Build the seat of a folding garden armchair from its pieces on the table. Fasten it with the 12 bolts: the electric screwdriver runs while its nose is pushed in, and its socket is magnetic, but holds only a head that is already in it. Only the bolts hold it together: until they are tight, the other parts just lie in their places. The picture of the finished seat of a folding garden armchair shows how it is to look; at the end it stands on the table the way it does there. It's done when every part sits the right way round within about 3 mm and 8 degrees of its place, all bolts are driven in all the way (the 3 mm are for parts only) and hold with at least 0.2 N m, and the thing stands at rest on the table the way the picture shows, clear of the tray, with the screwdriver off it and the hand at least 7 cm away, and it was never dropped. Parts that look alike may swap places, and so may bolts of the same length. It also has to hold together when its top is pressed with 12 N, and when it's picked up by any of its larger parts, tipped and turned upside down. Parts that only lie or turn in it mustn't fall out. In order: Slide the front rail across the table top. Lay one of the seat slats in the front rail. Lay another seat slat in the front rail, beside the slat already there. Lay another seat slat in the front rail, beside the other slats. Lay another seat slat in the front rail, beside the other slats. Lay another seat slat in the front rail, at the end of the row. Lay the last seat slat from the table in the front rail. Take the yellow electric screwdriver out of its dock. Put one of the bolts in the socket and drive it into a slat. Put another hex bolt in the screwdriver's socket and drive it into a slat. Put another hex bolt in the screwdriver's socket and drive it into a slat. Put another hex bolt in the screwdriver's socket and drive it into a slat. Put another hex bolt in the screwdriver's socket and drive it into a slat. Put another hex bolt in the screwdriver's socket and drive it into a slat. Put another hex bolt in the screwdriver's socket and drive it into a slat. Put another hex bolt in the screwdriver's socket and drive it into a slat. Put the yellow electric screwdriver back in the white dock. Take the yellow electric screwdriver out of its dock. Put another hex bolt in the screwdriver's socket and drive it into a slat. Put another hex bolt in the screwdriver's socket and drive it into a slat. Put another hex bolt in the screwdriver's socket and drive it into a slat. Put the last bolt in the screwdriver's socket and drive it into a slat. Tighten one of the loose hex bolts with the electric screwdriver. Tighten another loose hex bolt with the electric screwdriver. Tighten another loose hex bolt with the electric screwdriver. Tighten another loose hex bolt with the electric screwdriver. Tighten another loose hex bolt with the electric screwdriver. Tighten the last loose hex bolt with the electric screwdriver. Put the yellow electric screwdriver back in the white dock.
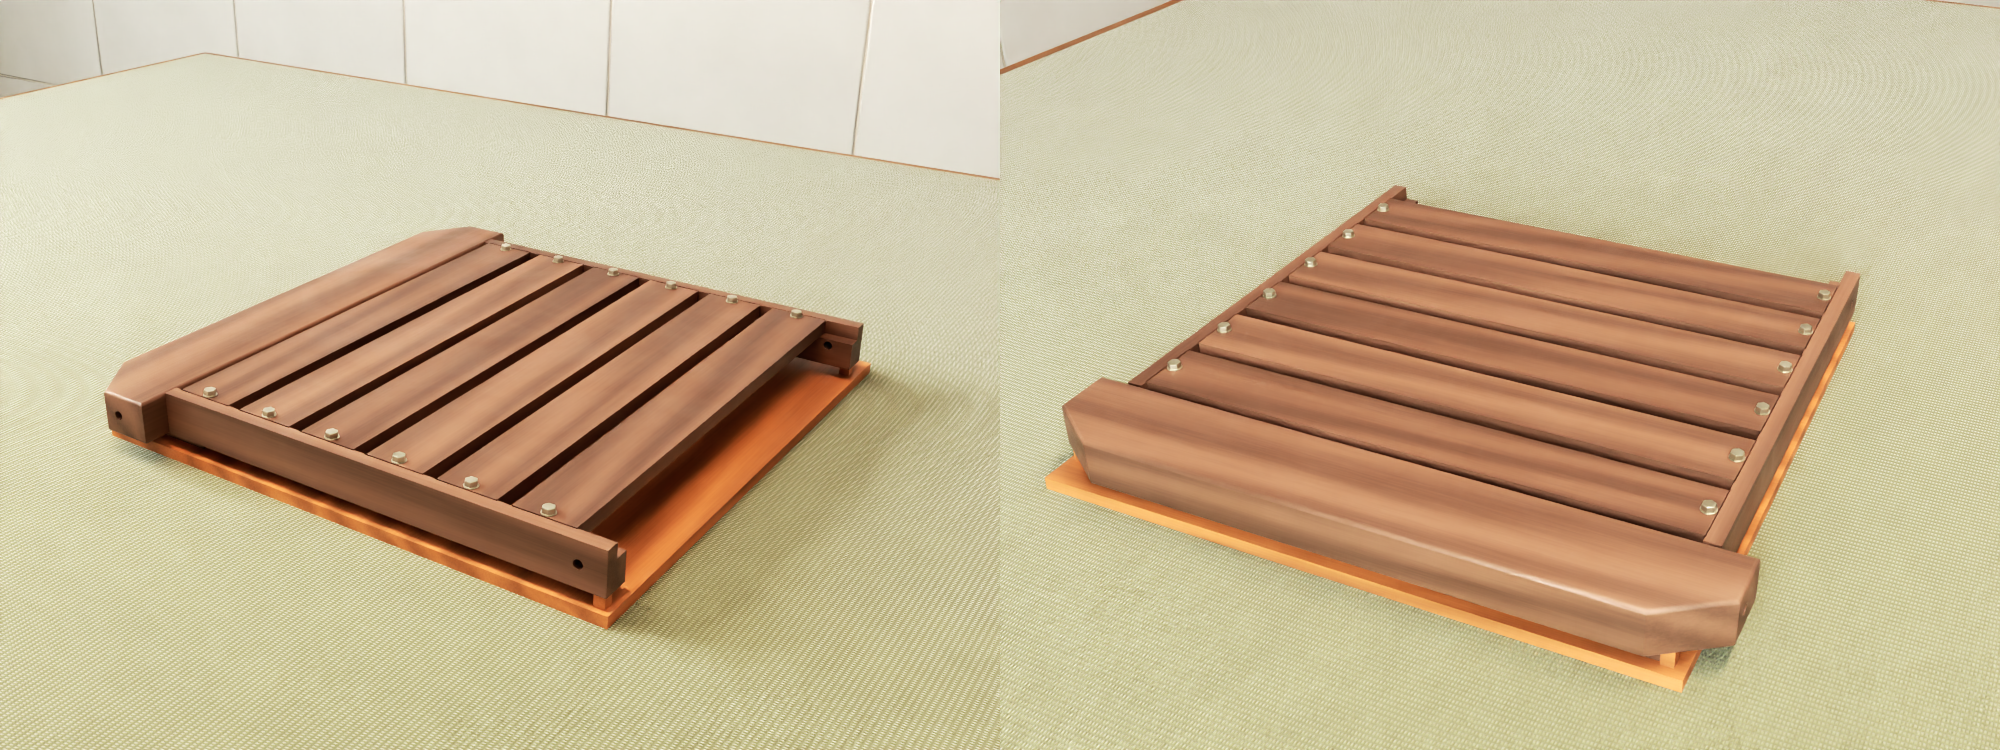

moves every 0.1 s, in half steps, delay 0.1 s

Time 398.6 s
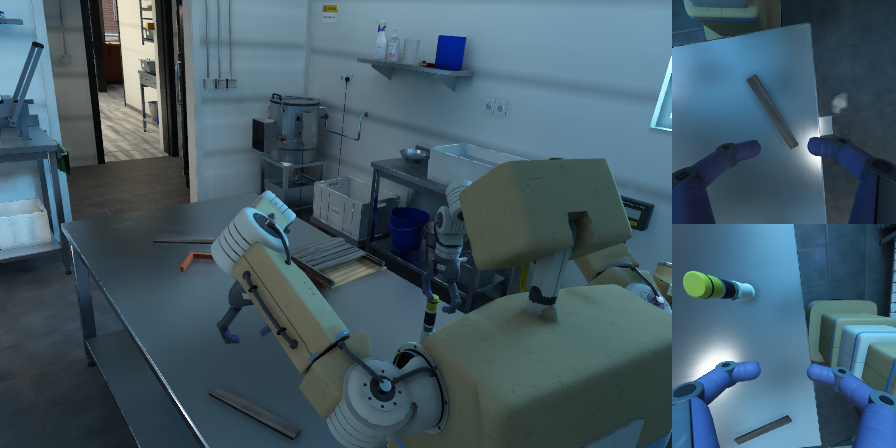C522 R577658524499600500543501410044t500470630i500530630e628574504 L466658476500600499415500448044t500531630i500470630e474578423

B484568467
B483570466
B484568467
B484570467
B485566469
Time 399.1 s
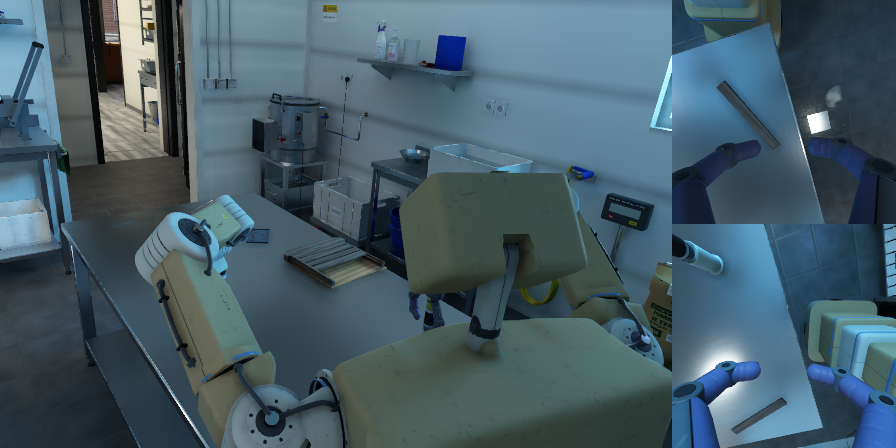C522 R562658498499600501531501405044t500470630i500530630e611574474 L445658466500600500409500459044t500531630i500470630e449578413

B484564469
B485560470
B486559471
B487554474
B488549476
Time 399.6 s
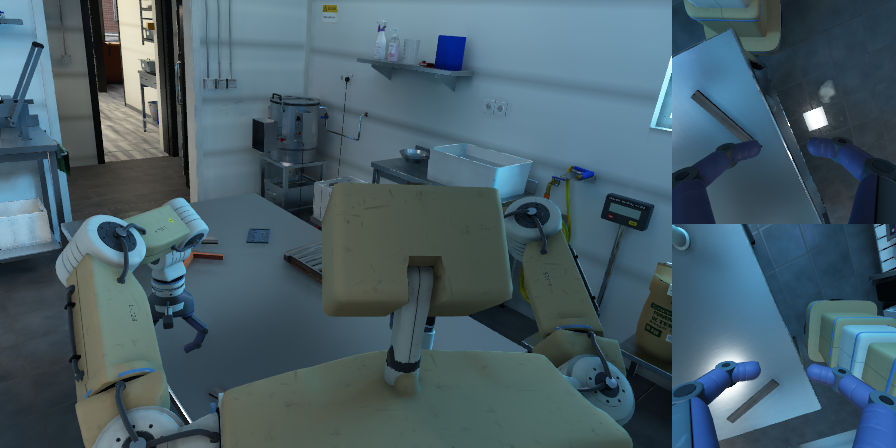C522 R547658478499600501520501402044t500470630i500530630e593574449 L427658459500600500405500470044t500531630i500470630e425578407

B489545478
B490540481
B492534484
B493527487
B494522489
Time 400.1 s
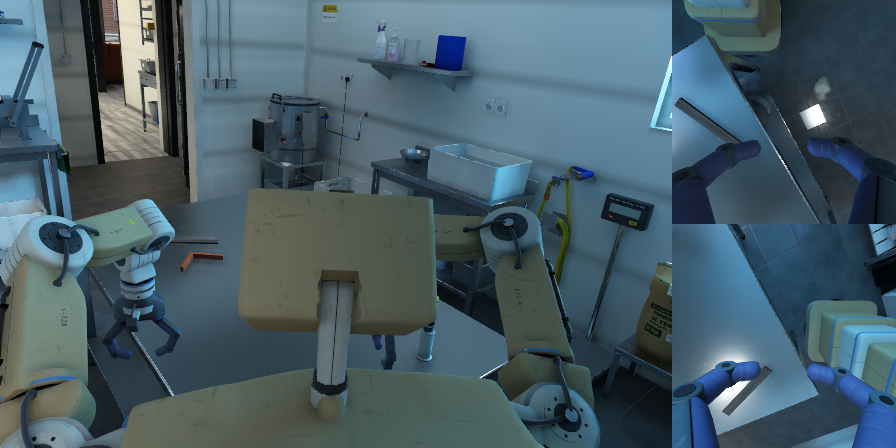C522 R536658467499600501514501401044t500470630i500530630e579574433 L416659456500600500403500476044t500531630i500470630e409578403

B496515493
B498507496
hold
hold
hold
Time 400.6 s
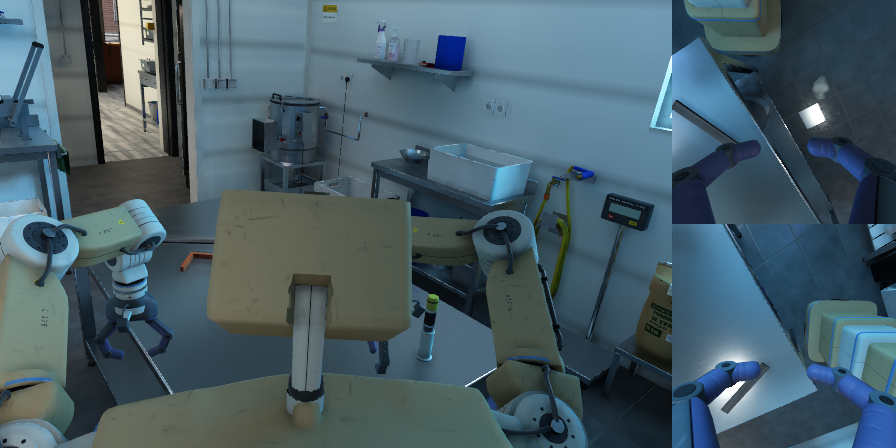C522 R533659464499600501511501401044t500470630i500530630e575574428 L413658456500600499402500478044t500531630i500470630e404578403

hold
hold
hold
hold
hold
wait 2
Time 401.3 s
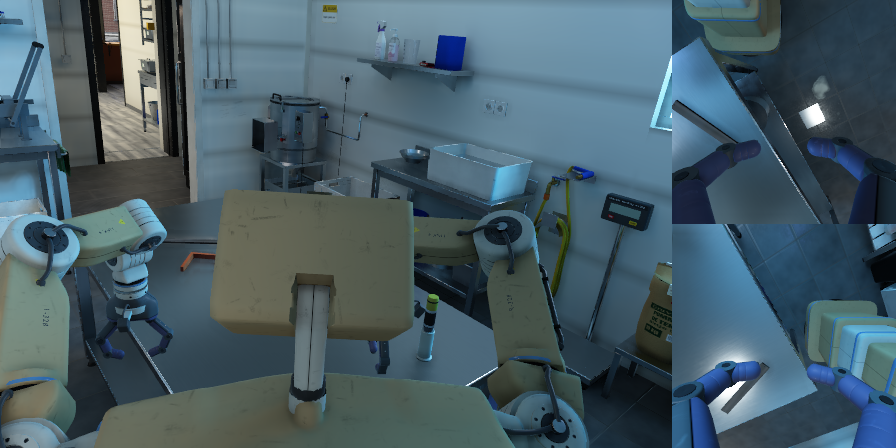C522 R533658464499600501511501401044t500470630i500530630e575574428 L413658456500600500402500478044t500531630i500470630e404578403

hold
B500503497
B500509489
B500518480
B500526471
B500533462
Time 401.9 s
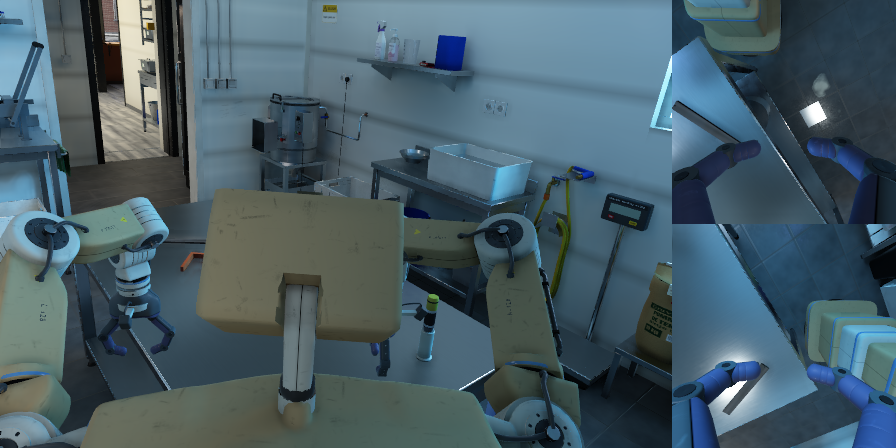C522 R533659462499600501507501400044t500470630i500530630e573574426 L413658459500600499402499482044t500531630i500470630e402578405

B501540453
B502548444
B502554438
B502561431
B503566426
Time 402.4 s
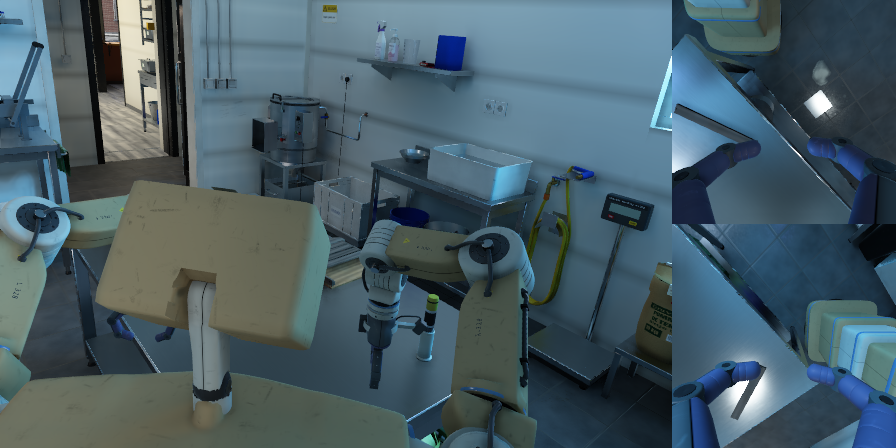C522 R531659453499600501491501400044t500470630i500530630e564574410 L412658470500600499400500499044t500531630i500470630e392578420

B504568422
B504570419
B504573416
B504575414
B504573416
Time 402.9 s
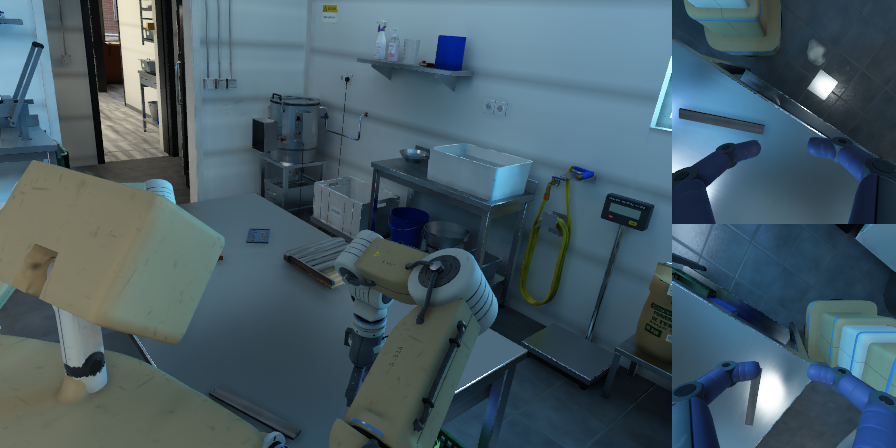C522 R523659438499600501460501408044t500470630i500530630e543574388 L415658491499600500405500530044t500531630i500470630e381578447

B504573417
B504571419
B504567423
B504564426
B503562430
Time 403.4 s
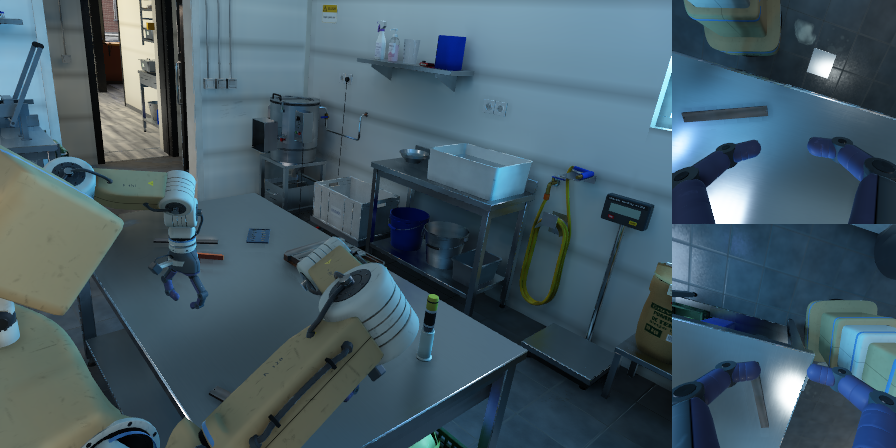C522 R511658427500600501435501424044t500470630i500530630e516574373 L423659509500600500418500557044t500531630i500470630e378579477

B502556436
B502548444
B501544450
B501536459
B501527468
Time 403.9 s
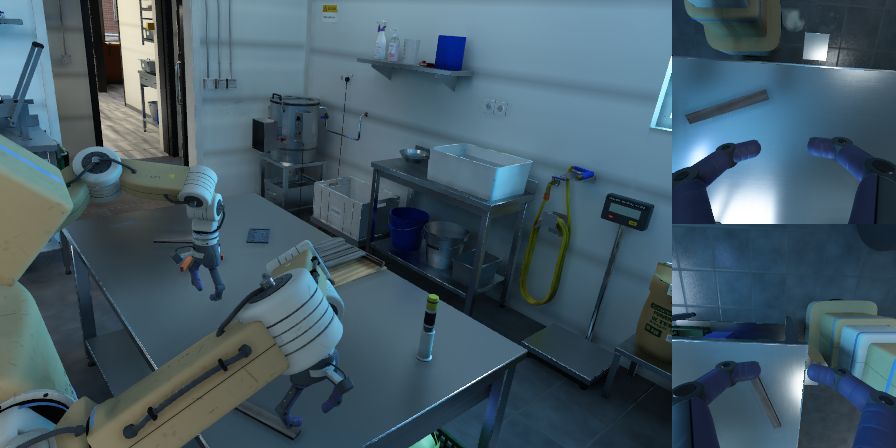C522 R502658421500600501421501438044t500470630i500530630e493574367 L432659520499600500430500572044t500531630i500470630e382578499

B500520477
B500512487
hold
hold
hold
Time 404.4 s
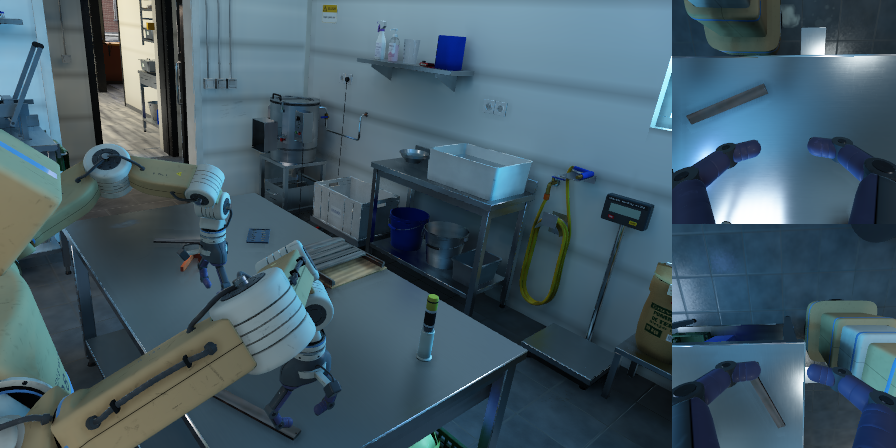C522 R498658420500600501417501444044t500470630i500530630e486574366 L436658523500600500436500577044t500531630i500470630e385578507

hold
hold
hold
hold
hold
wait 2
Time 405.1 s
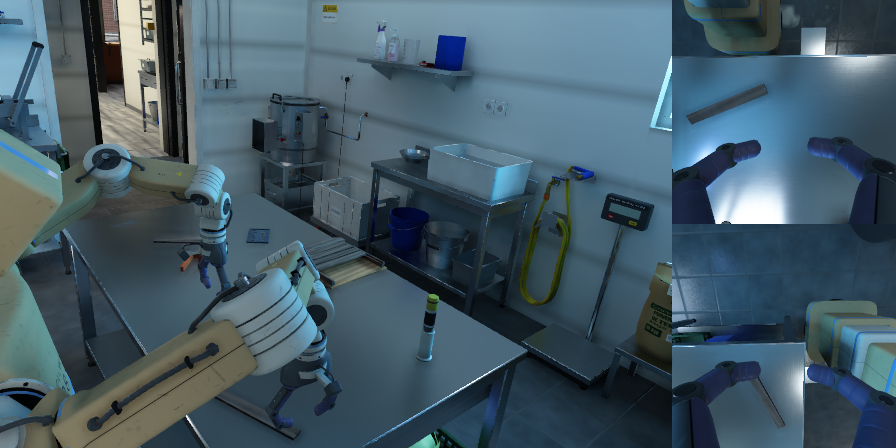C522 R498659420500600501417501444044t500470630i500530630e486574367 L436658523500600500436500577044t500531630i500470630e384578507

hold
B500501500
B500505500
B501511500
B502517500
B502523500
B502529501
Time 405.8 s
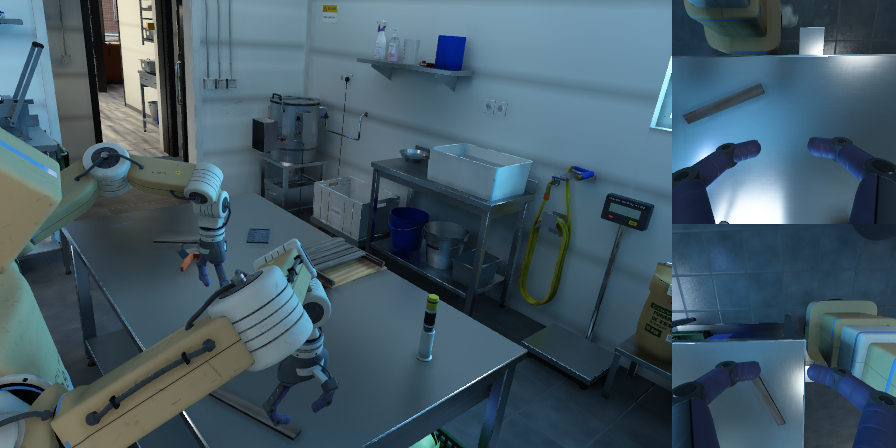C522 R496659423500600502417501444044t500470630i500530630e484574370 L434658526499600500436500577044t500531630i500470630e382578510

B502534501
B503539501
B504545501
B504550501
B504554501
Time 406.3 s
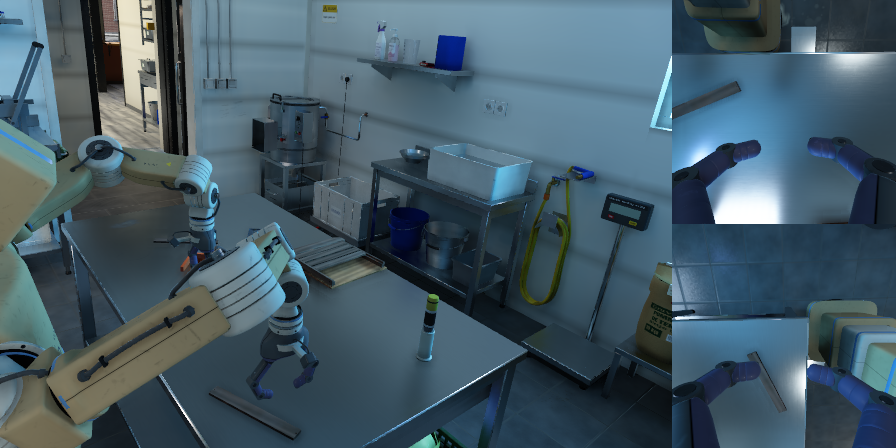C522 R486659439500600502417501444044t500470630i500530630e474574386 L424658542499600500436500577044t500531630i500470630e372578526

B505558501
B505562501
B505565501
B505568501
B506570501
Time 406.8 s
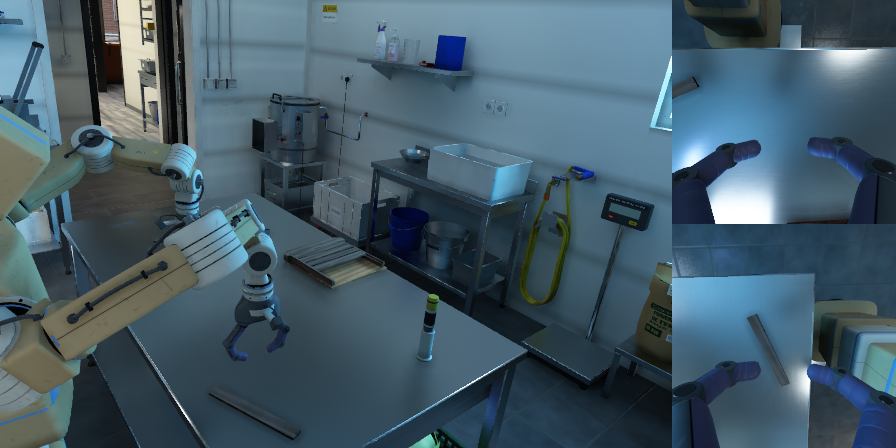C522 R470659466500600501417501444044t500470630i500530630e457574413 L406658569499600500435500576044t500531630i500470630e355578552

B506573501
B506575501
B506576501
B506576502
B506578502
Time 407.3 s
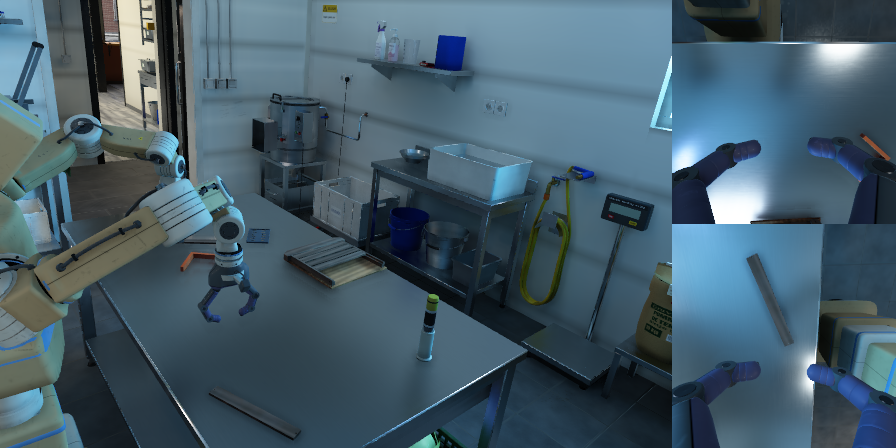C522 R449658499500600501418501443044t500470630i500530630e437574446 L385659601500600500435500576044t500531630i500470630e334578585

B506578501
B506576501
B505574501
B505572501
B506571501
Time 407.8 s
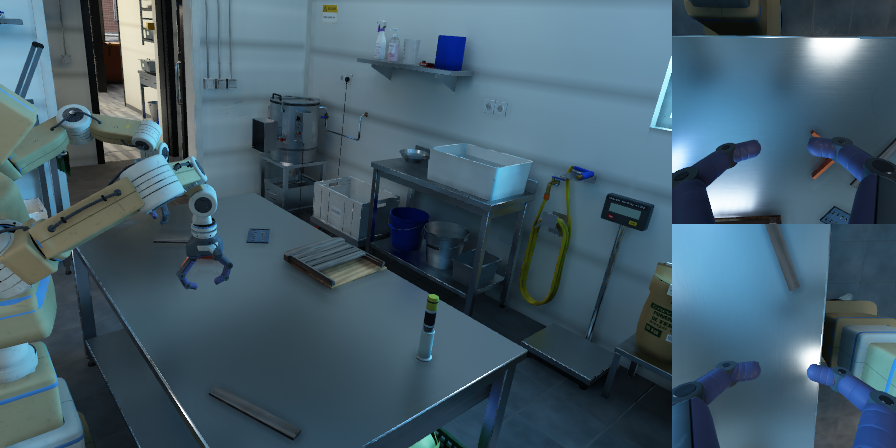C522 R429658530500600501418501443044t500470630i500530630e416574480 L365659633500600500435500576044t500531630i500470630e312578619

B506568502
B505565501
B504562501
B504560501
B504554501
